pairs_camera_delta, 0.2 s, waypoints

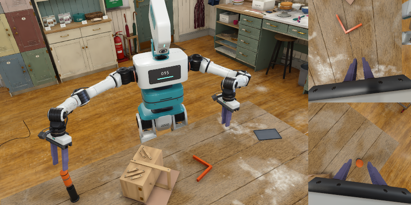R -444 296 1133, -7 94 34, -83 -25 50, 62. L 409 118 1368, 8 84 54, -44 -46 77, 20. Base. Camera 1854, -8 -83 -55

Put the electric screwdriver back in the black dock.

done
